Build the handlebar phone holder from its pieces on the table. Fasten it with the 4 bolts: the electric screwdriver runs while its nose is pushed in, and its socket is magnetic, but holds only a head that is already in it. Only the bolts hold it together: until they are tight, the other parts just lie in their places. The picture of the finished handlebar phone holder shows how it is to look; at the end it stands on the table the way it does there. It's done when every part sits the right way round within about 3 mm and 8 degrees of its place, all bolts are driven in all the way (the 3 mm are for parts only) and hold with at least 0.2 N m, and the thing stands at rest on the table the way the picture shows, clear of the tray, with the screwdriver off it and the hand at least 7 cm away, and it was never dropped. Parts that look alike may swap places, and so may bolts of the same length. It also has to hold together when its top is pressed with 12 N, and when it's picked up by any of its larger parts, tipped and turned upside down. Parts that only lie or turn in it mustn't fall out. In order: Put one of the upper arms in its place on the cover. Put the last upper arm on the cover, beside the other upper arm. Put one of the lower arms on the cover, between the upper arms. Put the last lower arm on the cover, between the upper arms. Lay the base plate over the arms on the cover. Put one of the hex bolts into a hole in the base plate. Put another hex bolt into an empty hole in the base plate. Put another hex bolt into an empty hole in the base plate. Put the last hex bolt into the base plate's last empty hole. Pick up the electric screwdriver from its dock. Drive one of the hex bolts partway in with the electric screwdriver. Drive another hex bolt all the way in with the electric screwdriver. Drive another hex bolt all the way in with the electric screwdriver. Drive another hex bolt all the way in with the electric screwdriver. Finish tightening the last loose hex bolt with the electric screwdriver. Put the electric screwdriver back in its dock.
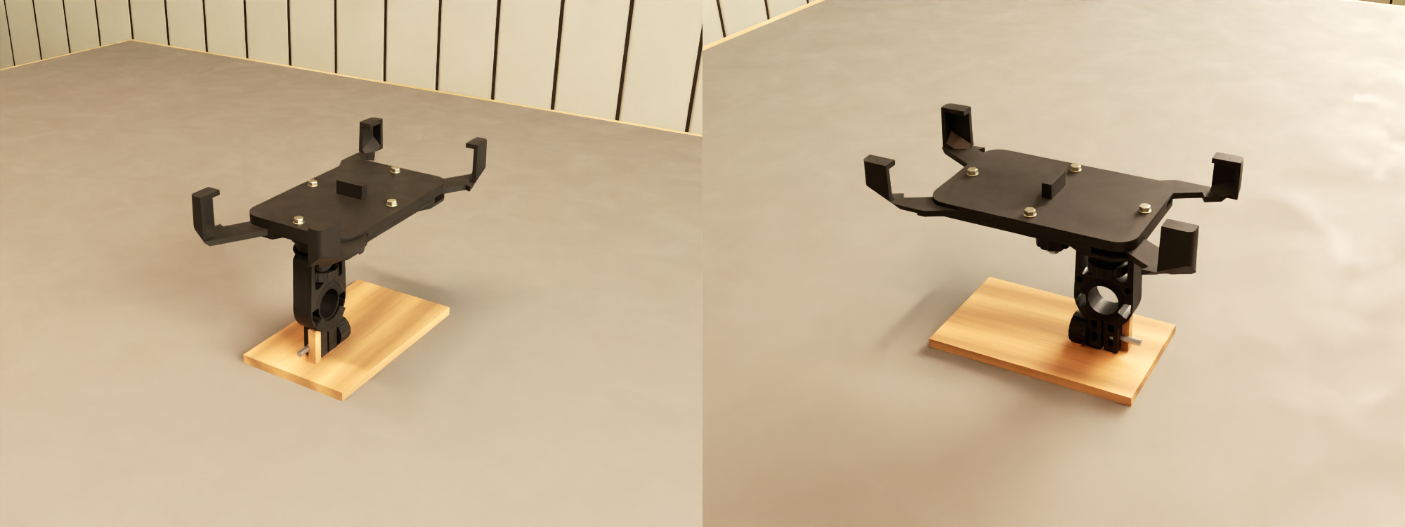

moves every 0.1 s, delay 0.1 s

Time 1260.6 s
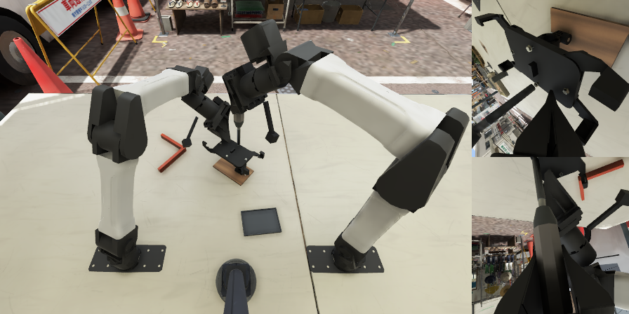C551 R503598374451568554424498435030 L497632374574566488458560568000

R495483505506499505500
R493483507
R492483508506500505500
R496483511
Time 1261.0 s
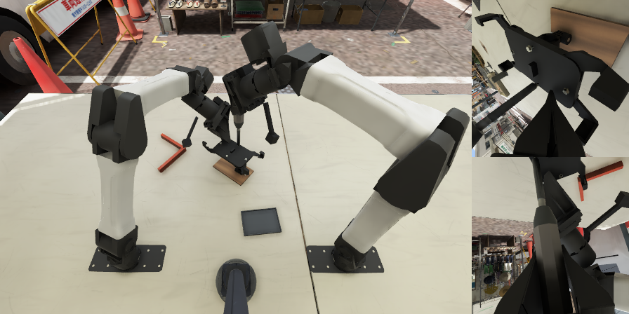C551 R502599373450568554425498434030 L497632374574566488458560568000

R497483511
R498481507
R498481505
R497481504
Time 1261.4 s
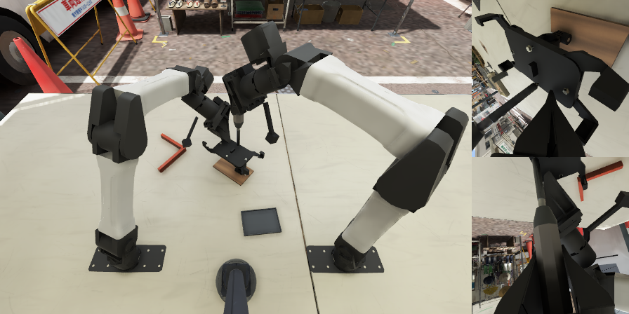C551 R503599374450568554425498434030 L497632374574566488458560568000

R497482504
R496483505506500505500
hold
hold
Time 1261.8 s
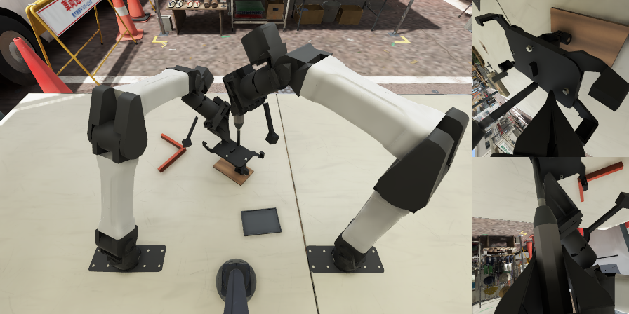C551 R503600374450568554425498434030 L497632374574566488458560568000

hold
R496481504
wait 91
R496483504506500504500
R497486504505500504500
R498489504503500503500
R498493501502500502500
R499499499501500500500
R503509498498500498500
R507520494494500495500
R511532488490500491500
R515543482486500488500
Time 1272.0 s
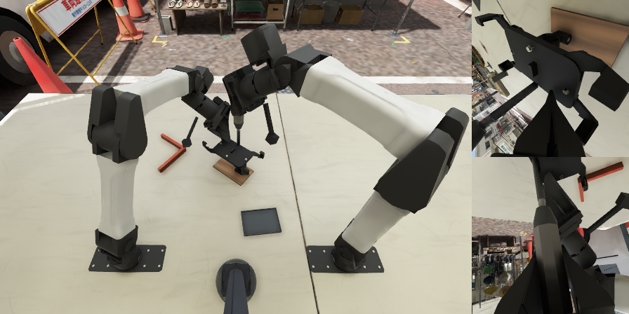C551 R503600374451569554425498434030 L497632374574566488458560568000

R520554477482500484500
R525562473479501481500
R528566470477501480500
R530569467476500479500
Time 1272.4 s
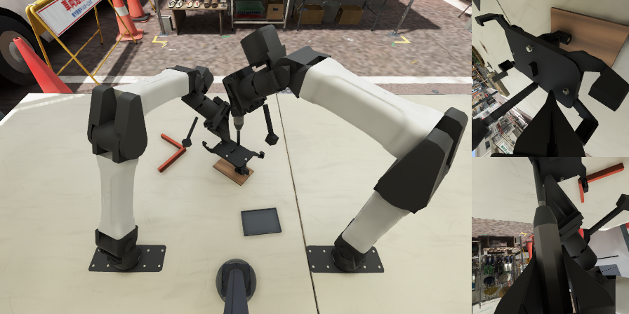C551 R503602374452569554425499434030 L497632374574566488458560568000

R528570466475500479500
hold
hold
R528569468
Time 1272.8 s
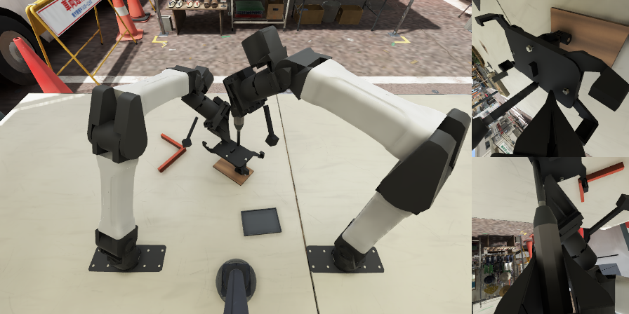C551 R503602373452569554425499434030 L497632374574566488458560568000

R528570468
hold
hold
hold
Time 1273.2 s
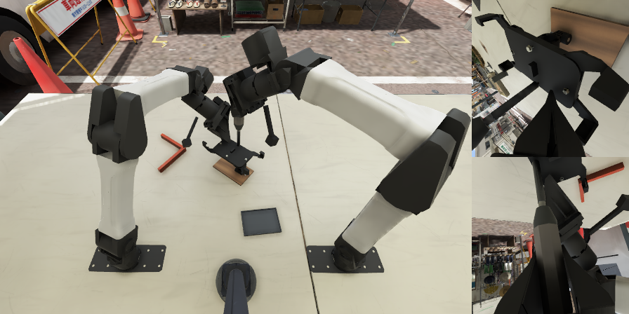C551 R503602373452569554425499434030 L497632374574566488458560568000

hold
R528569467
hold
R528568468
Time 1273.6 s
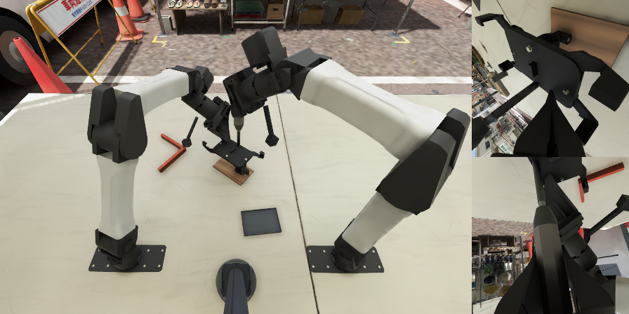C551 R503602373452569554425499434030 L497632374574566488458560568000

hold
R529568468
hold
R527569467
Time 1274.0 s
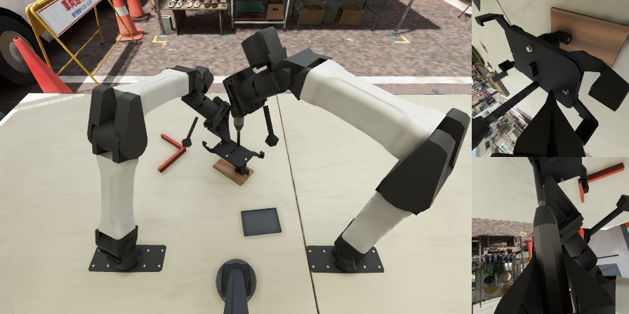C551 R504602373452569554425499434030 L497632374574566488458560568000

hold
hold
hold
hold
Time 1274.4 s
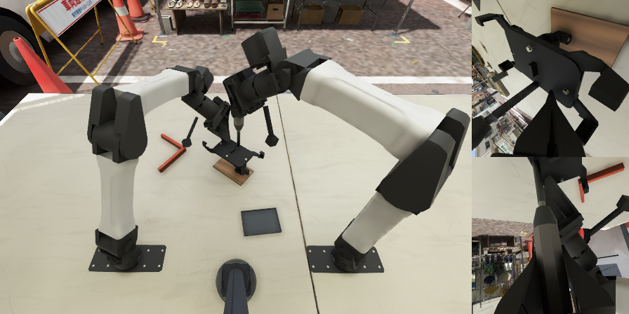C551 R503602373452569554425499434030 L497632374574566488458560568000

R527568467
hold
R528568468
hold
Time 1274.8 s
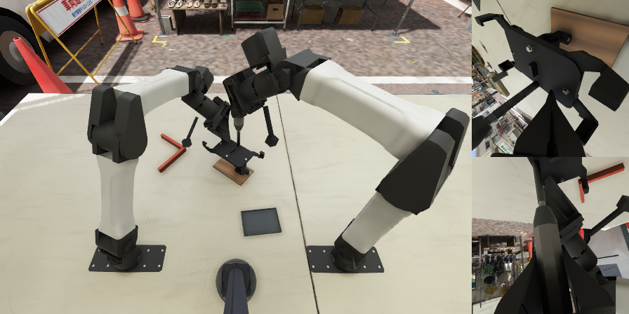C551 R503603373452569553425499434030 L497632374574566488458560568000

hold
hold
R528568467
hold
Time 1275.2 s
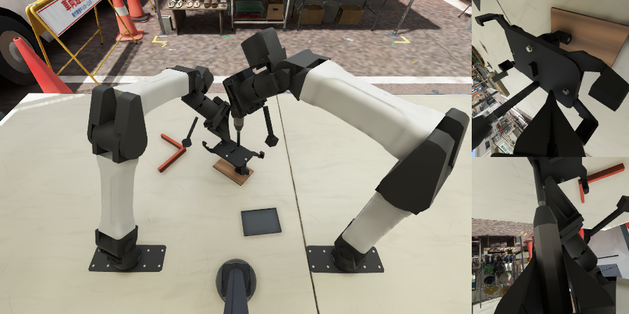C551 R503603373452569553425499434030 L497632374574566488458560568000

hold
R528569468
hold
hold
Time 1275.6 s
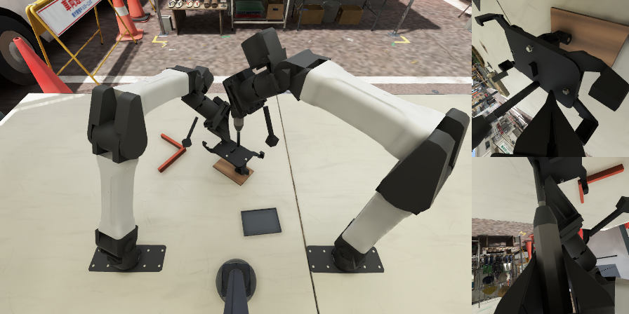C551 R503603373451569553425499434030 L497632374574566488458560568000

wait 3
R528568468
R526563472477501481500
R523556477480501483500
R518545483484500487500
R512532489488499491500
R506517495493499495500
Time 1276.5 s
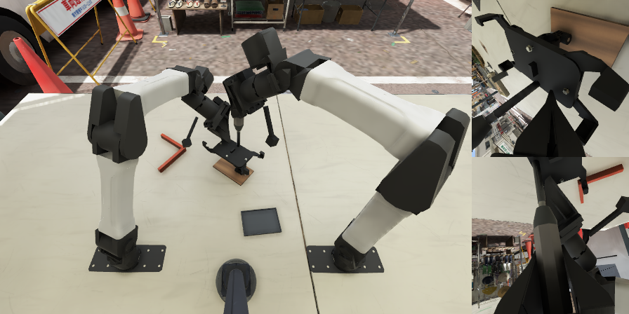C551 R503602374450568553426498433030 L497632374574566488458560568000

R501502500499499499500
R498492503502499502500
R496482506505499504500
R495477507506499504500
R496473507
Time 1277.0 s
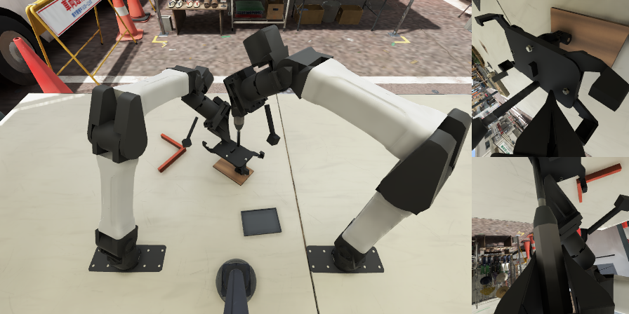C551 R503601374449568553427497432030 L497632374574566488458560568000

R497469508
R497465506
R498462505
R498461504
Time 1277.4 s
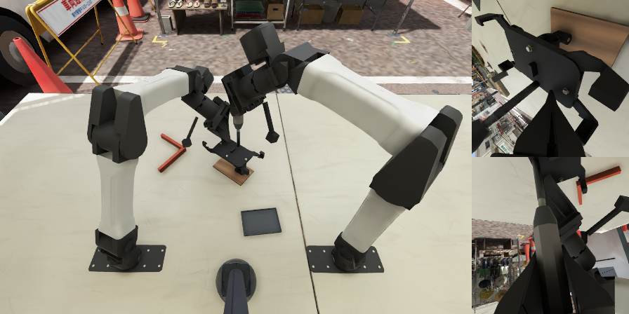C551 R502600374450570551427497432030 L497632374574566488458560568000

hold
R498473506
hold
hold
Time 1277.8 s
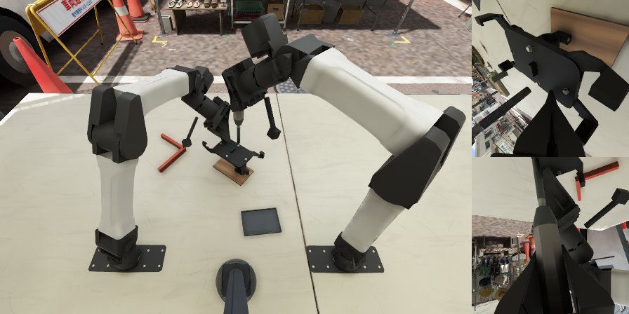C551 R503597374449569552427497432030 L497632374574566488458560568000

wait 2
R496475506
R495474506
R496473507
R496472508
R495473507
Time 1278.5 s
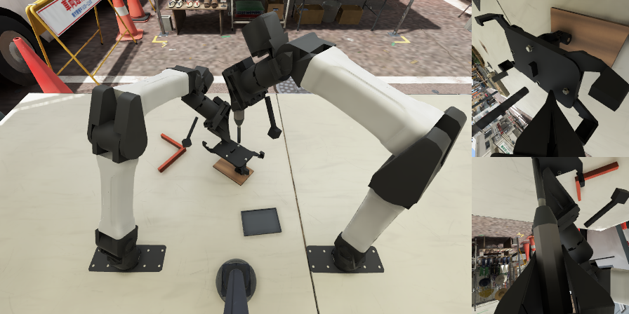C551 R503596374450569552427497432030 L497632374574566488458560568000

R494475507
hold
hold
hold
